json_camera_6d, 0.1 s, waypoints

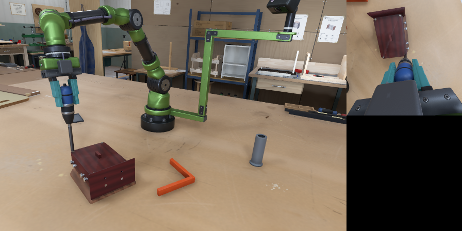R -309 -41 667, 10 98 19, -72 21 -67, 36. Camera 450, 5 -94 -35
{"arm": {"position": [-0.309, -0.041, 0.667], "rotation": [0.692, 0.071, -0.719, -0.715, 0.208, -0.668], "gripper": 0.036}}

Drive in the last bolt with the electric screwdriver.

{"arm": {"position": [-0.308, -0.035, 0.669], "rotation": [0.698, 0.067, -0.713, -0.708, 0.212, -0.673], "gripper": 0.026}}
